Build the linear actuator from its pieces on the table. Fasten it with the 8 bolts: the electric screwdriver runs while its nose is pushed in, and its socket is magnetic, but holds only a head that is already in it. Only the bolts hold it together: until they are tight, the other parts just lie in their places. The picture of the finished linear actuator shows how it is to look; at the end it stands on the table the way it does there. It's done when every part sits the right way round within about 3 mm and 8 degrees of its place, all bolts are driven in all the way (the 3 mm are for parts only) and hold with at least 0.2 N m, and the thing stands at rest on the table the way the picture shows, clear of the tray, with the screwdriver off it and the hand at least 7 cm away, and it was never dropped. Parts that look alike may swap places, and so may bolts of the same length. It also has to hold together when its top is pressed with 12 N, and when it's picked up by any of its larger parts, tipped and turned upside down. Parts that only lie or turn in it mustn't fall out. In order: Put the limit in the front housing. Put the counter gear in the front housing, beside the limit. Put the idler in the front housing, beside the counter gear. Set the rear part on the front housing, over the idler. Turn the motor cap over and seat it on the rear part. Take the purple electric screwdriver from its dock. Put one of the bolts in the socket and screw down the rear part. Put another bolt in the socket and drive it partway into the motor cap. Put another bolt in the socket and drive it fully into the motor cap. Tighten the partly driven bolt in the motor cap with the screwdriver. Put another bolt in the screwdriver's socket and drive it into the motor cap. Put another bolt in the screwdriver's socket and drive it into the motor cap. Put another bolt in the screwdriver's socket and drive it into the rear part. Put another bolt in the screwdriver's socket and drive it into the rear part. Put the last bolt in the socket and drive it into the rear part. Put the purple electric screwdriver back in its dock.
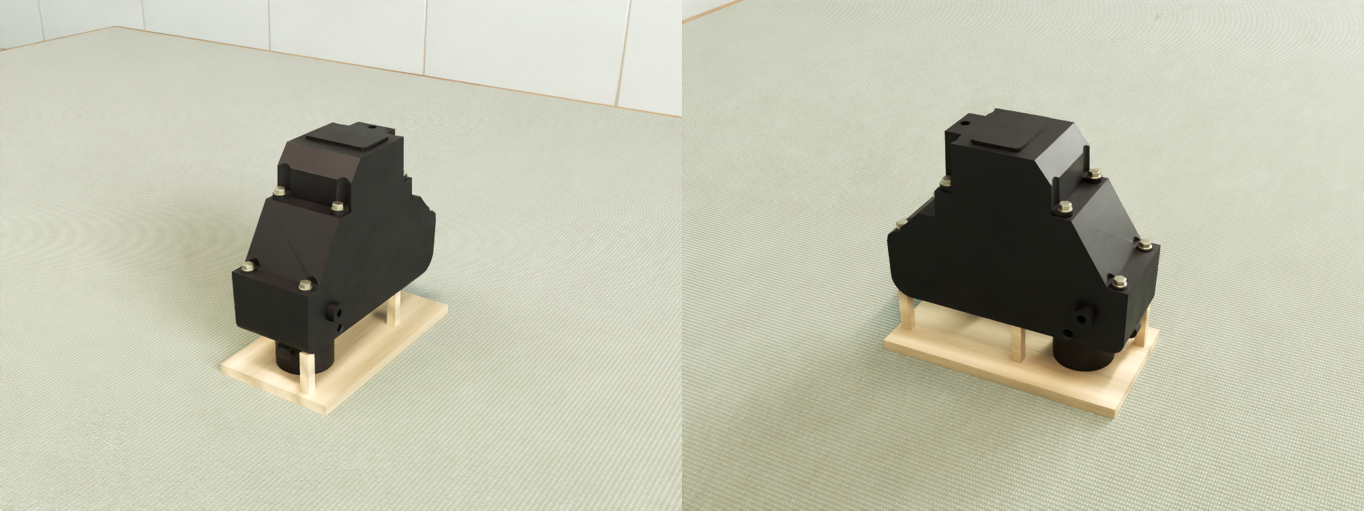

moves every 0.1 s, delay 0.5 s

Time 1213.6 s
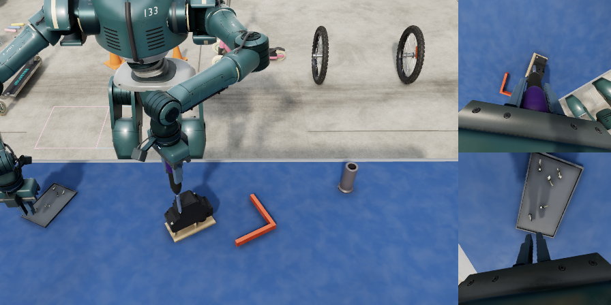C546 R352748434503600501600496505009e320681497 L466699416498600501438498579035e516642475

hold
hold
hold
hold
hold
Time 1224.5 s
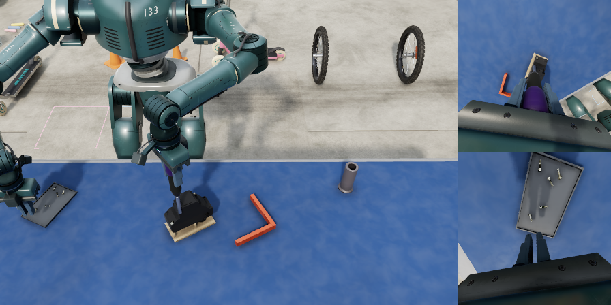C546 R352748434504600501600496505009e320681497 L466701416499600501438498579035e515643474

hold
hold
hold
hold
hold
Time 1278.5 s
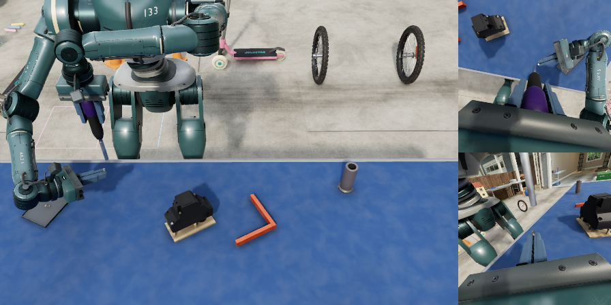C546 R410725452582520553554497416002e344699491 L414681450497600499400497502035e485629472

hold
hold
hold
hold
hold
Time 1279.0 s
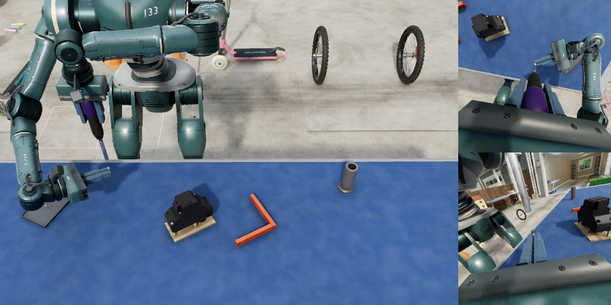C546 R412724451585514550551501414002e344701492 L414681450497600499400497502035e485629472

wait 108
L500500500
L499502500
L499506500
L498511500
L498514500
L499514500
L500511500
L500507500
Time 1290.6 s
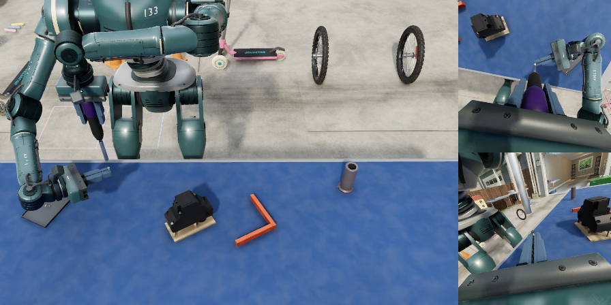C546 R412724451585514550551501414002e345701492 L414682450497600499400497502035e484629472

L500504500
L500503500
L500502500500501500500
R500499500 L500501500500505500500
L500501500500513500500
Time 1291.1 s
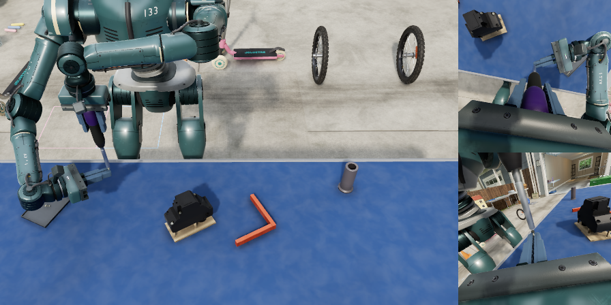C546 R412724451585514550551501414002e345701492 L414689450498600499400498502035e484632471

L500501500500524500500
L499501500500533500500
L499500500499537500500
L499500501499538500500
L500500501500538500500
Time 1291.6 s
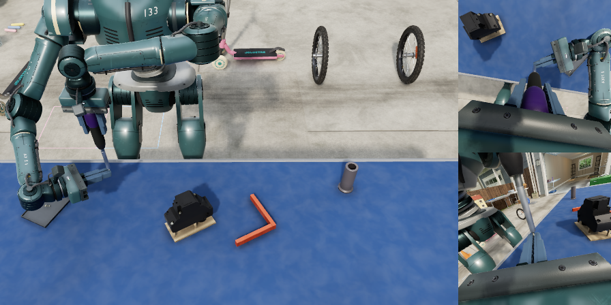C546 R412724452585515550551501414002e344701492 L413691450497600500400497508035e484633471

L500501501500538499500
L500501501500537500500
L500501501500532500500
L500501501500522500500
hold
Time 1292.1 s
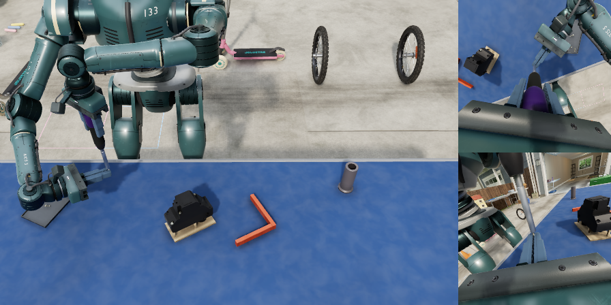C546 R412724451585515550551501414002e344701492 L412691449498600501425498566035e484635470

L499501500500495500500
L500502500500488500500
L500502500500491500500
hold
hold
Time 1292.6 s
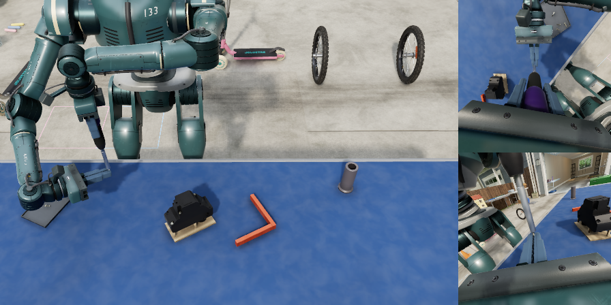C546 R412724451585515550551501414002e344701492 L411691449499600502469498595035e484637470

hold
hold
hold
hold
hold
hold
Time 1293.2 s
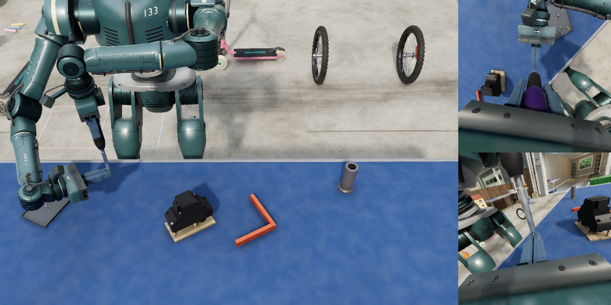C546 R412724451585515550551501414000e344701492 L411691449499600502461498592035e484637470

hold
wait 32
L500499500
L500498501
L500497502
L501498502
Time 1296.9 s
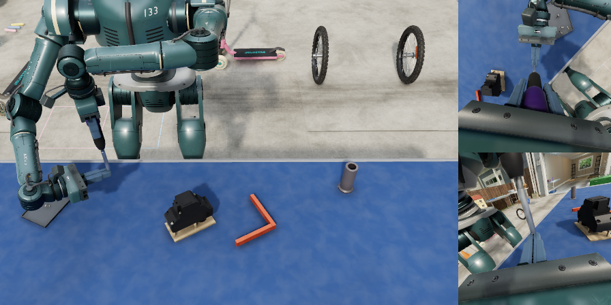C546 R412724451585515550551501414000e344701492 L411691449499600502460498592035e484637470

L501498501
hold
L500498500500497500500
L500499499500492500500
L500499499500482500500
L501499500500472500500
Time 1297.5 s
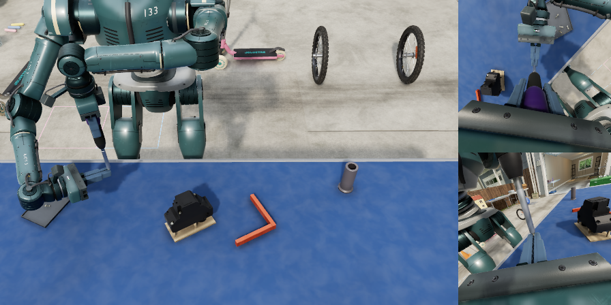C546 R412723451585514550551501414001e344701492 L411691450499600502460498592035e484637470

L501499501500465500500
L500499500500463500500
L500499500500462500500e499492502
L501499500500462500500
L501499500500463500500
